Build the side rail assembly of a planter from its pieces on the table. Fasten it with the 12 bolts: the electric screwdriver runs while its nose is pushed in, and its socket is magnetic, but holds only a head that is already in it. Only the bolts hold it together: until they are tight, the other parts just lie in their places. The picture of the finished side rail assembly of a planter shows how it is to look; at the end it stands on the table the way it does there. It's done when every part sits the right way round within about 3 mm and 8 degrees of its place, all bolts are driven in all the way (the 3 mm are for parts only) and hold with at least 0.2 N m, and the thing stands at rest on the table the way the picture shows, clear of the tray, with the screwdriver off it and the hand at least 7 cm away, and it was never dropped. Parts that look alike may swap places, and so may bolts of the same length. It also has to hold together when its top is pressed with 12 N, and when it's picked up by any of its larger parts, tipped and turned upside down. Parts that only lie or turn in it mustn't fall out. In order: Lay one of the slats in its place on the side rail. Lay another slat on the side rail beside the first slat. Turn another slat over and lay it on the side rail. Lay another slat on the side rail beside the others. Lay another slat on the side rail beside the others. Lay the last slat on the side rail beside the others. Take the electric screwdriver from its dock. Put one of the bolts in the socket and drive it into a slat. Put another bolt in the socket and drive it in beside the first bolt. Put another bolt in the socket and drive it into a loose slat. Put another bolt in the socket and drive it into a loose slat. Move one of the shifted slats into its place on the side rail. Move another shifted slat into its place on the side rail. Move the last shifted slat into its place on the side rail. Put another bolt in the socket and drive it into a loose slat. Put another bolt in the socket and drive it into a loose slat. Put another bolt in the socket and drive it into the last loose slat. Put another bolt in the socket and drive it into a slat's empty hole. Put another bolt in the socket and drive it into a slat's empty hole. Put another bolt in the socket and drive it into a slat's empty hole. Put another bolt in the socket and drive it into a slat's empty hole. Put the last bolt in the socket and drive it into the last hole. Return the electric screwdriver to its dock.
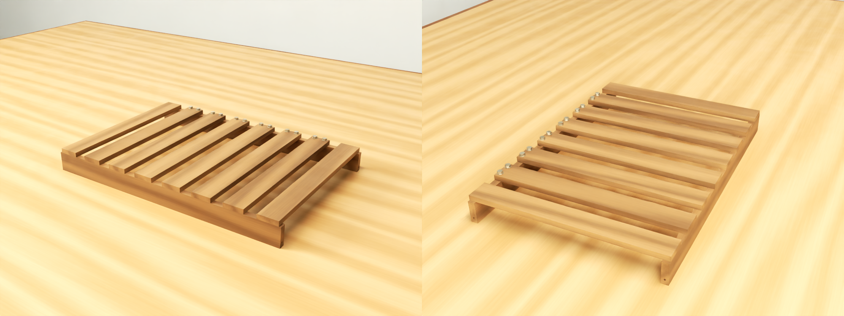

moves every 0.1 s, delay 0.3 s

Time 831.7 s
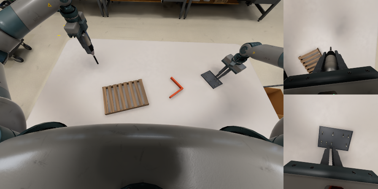C566 R648672361500600500455500589011e646563286 L419615372499600500506500600036e361562311

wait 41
R499499499501500500497
R498500499
R498503498
R497504497
R496505497
R496505498
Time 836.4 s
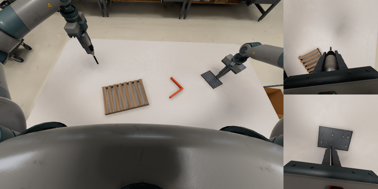C566 R647672361500600501455499589005e647563285 L419615372499600500506500600036e361562311

R497506498
R498506498
R497504498
R496502497
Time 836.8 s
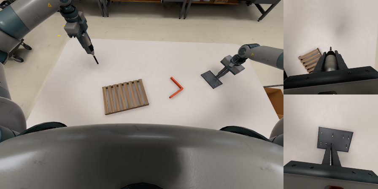C566 R646674360500600501455499589005e646564286 L419615372499600500506500600036e361562311

R496500497
R497499497500500500505
R499498498
R500498499
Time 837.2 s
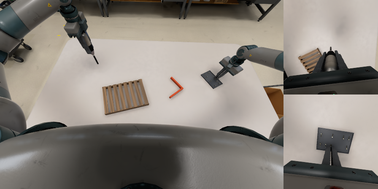C566 R646675360500600501455499589005e646565286 L419615372499600500506500600036e361562311

hold
R501499500
hold
R500501500
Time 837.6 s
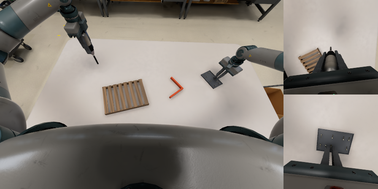C566 R645676360500600501455499589009e646565285 L419615372499600500506500600036e361562311

R500502499
R500503499
R500502499
R500501499500500500497
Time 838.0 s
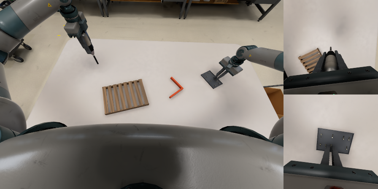C566 R646676360500600501455499589009e646565286 L419615372499600500506500600036e361562311

hold
hold
R499500499500500500497
hold
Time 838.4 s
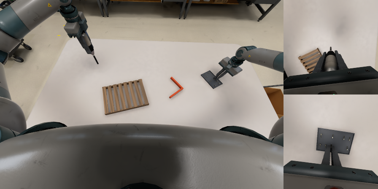C566 R646677360500600501455499589003e646566286 L419615372499600500506500600036e361562311

hold
R499500499500500500507
hold
hold
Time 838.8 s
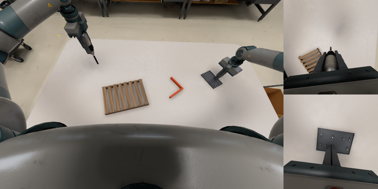C566 R646677360500600500455500589002e646566286 L419615372499600500506500600036e361562312

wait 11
Re500531488
hold
hold
hold
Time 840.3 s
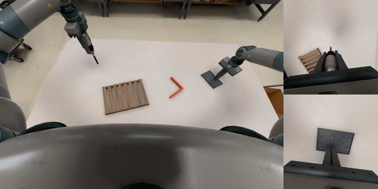C566 R646677360500600500455500589002e646566286 L419615372499600500506500600036e361562312

hold
hold
hold
hold
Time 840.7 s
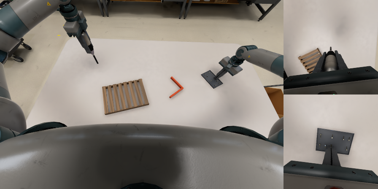C566 R646676360500600500455500589002e646572283 L419614372499600500506500600036e361562312

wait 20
R500499499 L504498498
R501498499 L511497497
R501495498 L524497493
R501492498 L537498489
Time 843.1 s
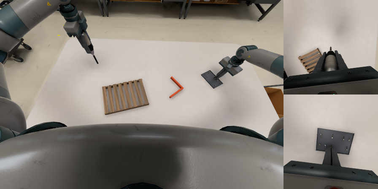C566 R646676360500600500455500589002e646572283 L419614372499600500506500600036e361562312

R500483499 L549499486e521494520
R498473499 L556500483e525491523
R483470500500501503500 L555502483
R462472500500503508500 L548504484
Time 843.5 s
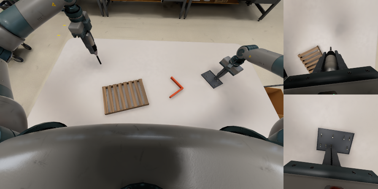C566 R646675360500600500455500589002e647572282 L426614370499600500506500600036e363562314

R442481500500504513500 L534505488
R430488500500505515500 L518504493
R426493500500505516500 L506503497
R425495500500505516500 L501501498
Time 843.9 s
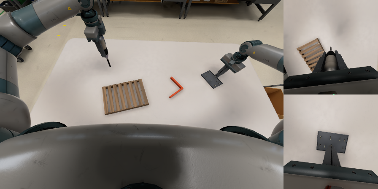C566 R640667360496600501456498590002e648569281 L443615365499600500506500600036e370561320

R425495499500505517500
R425495499500505517500
R426495500499505517500
R427496500499505516500
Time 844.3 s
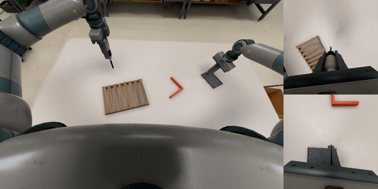C566 R614665361478597501463490592002e647571281 L446617364499600500506500600036e373562322

R427495501499505516500
R427494500499505516500e489514512
R427494500499505517500
R426495500498505517500
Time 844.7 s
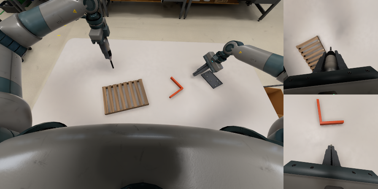C566 R591664361461592502470485594002e645575284 L446617365499600500506500600036e373562322

R427496501498505517500
R426497501498505516500
R428496502498505516500
R429495502497504516500e478522515
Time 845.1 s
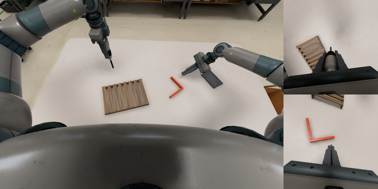C566 R571663362447585503478482596002e642578286 L446616364500600500506500600036e373562322

R429493501497504517500
R428493500497504516500
R428493500497504516500
R428492500497504516500
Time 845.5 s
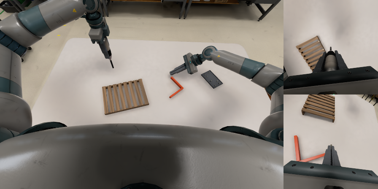C566 R546661363432573504486482597002e635586292 L446616364499600500506500600036e373562322

R429492500497504517500
R429493500497504517500
R431494500497503516500
R433494500497503516500
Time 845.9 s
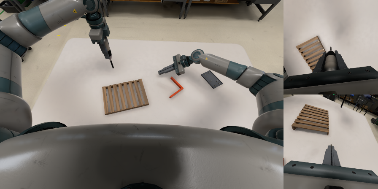C566 R523660363421561504493484598002e627595295 L446617364499600500506500600036e373562322

R434493500497503516500e460532509
R433492500496503516500
R432492500496503516500
R430494499496502516500
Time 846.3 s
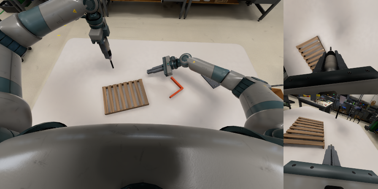C566 R504659363412548505498486599002e618603298 L446617364500600500506500600036e373562322

R429495498496502516500
R428494496496502517500
R429493496496502516500
R430492498496502515500
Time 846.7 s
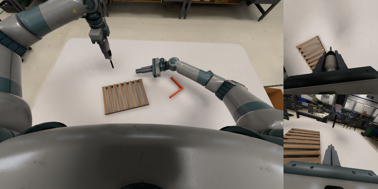C566 R482657364405532505502491600002e605613300 L446617364500600500506500600036e374562322

R434492501496502514500
R441494502496501512500
R456497502497501509500
R473498501
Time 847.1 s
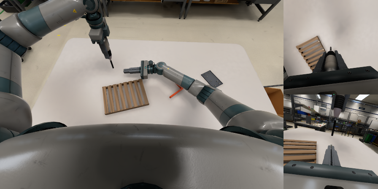C566 R457654364401514505505497600002e581626299 L446617364500600500506500600036e374562322

hold
hold
hold
hold
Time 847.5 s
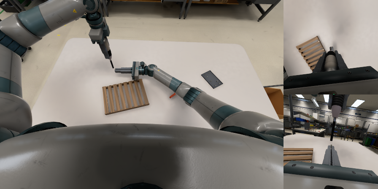C566 R446654364400506506506500600002e568629299 L446617364500600500506500600036e374562322

hold
hold
hold
hold
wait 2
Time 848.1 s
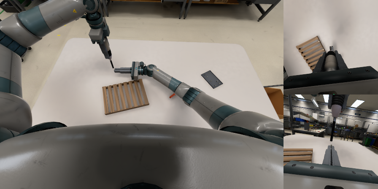C566 R446654364400506506506500600002e568629299 L446617364500600500506500600036e374562322

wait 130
L502499499
L504503501
L505506502
L504507501
R501498499 L502505500
L501504499
L501504499
L501505499
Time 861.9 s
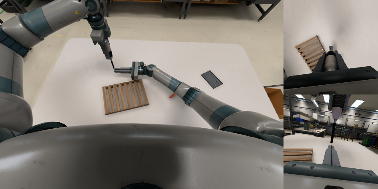C566 R446654365400506506506500600002e568629299 L447619365500600500506500600036e375563322

L501506499
R500497499501500501500 L501508499
L501508499
R500496499501500501507
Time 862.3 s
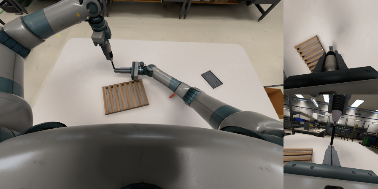C566 R446654364400507506506500600003e568629299 L447621365500600500506500600036e375564322

hold
L501502498
L501501498
L501500498
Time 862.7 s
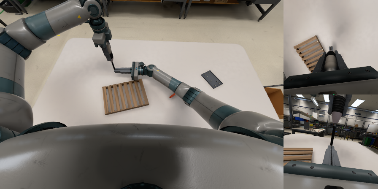C566 R446655365400507506506500600003e568629299 L447623365500600500506500600036e375565322

L501498498
R501497498 L501497498
R501496498 L501496498
R501497498
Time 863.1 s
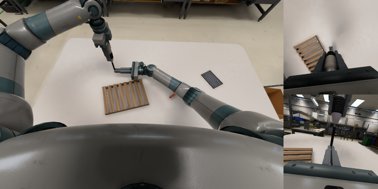C566 R446654365400507507507499600003e568629299 L447623365499600500506500600036e375565322

hold
R501498499500500501500
L501500499
hold
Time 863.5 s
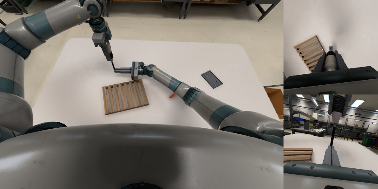C566 R446654364400507506506499600002e568629299 L447622365500600500506500600036e375565322

Le504509500
hold
hold
hold
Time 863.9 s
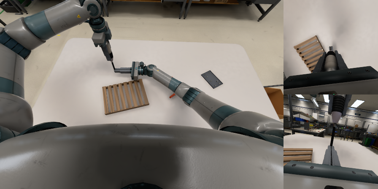C566 R446654365400506506506500600002e568629299 L447622365500600500506500600036e375565322

hold
hold
hold
hold
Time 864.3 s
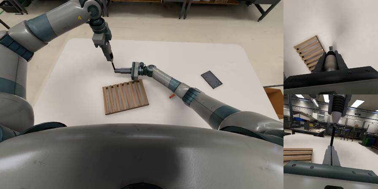C566 R446655365400506506506500600002e568630298 L447623365500600500506500600036e375568322

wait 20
R501498498500500501514
R501498498500500501513
hold
hold
R501499499
R501499499
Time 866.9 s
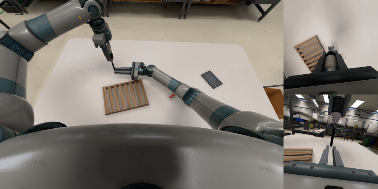C566 R446654365400506506506500600016e567630298 L447623365500600500506500600036e375568322

hold
R506498499
R511497499
R522495498
R532494497e529498499 L502497498
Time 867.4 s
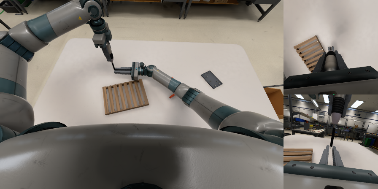C566 R446655365400506506506500600015e567630298 L447623365500600500506500600036e375568322

R544496496501500497500 L506497496
R553498496502500493500 L513497492
R560501495503499489500 L526497485
R565502494504499486497 L538498477e521502513
